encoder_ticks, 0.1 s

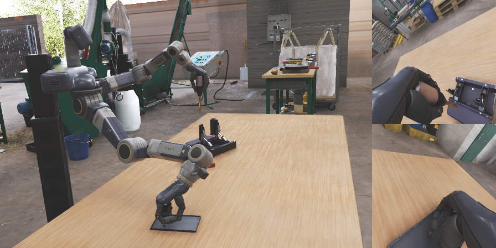R joints 53 62 -11 28 -30 -107 126, 310 -699 12, -8 -19 -98, -99 -5 9, 0, tips 18 41 105, 19 54 108, 7 44 68, -10 42 61, -22 41 54. L joints 13 103 -67 61 67 -87 36, 630 41 324, 0 2 -100, -99 17 1, 22, tips 14 -26 124, 23 -63 126, 6 -63 125, -10 -43 56, -21 -42 51. Torso joints 485. Base. Camera 159 -1711 580, 21 95 -23, 97 -23 -6
2652,2752,1918,2367,1708,828,3485,0,18,41,105,19,54,108,7,44,68,-10,42,61,-22,41,54,2200,3216,1282,2746,2814,1059,2454,22,14,-26,124,23,-63,126,6,-63,125,-10,-43,56,-21,-42,51,485,0,0,2048

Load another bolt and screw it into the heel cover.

2652,2746,1911,2407,1701,804,3466,0,18,42,104,19,53,107,7,44,68,-10,42,60,-21,41,54,2200,3217,1282,2746,2814,1058,2454,7,16,-47,118,22,-53,122,6,-52,120,-10,-43,56,-21,-41,51,485,0,0,2048
